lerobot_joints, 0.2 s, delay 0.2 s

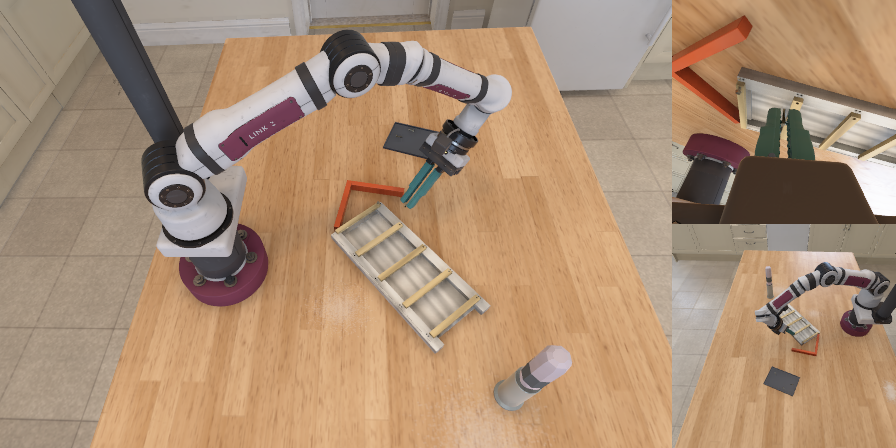R joints -21 64 60 -42 111 -60, 375 121 829, -50 -29 -82, 68 -72 -16, 6. Camera 282 -392 1489, -7 57 -82, 100 3 -6
{"j1.pos": -21.2, "j2.pos": 63.6, "j3.pos": 59.9, "j4.pos": -41.7, "j5.pos": 111.5, "j6.pos": -60.0, "grip.pos": 7}

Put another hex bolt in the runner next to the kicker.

{"j1.pos": -22.2, "j2.pos": 68.4, "j3.pos": 58.0, "j4.pos": -50.1, "j5.pos": 116.2, "j6.pos": -52.0, "grip.pos": 0}
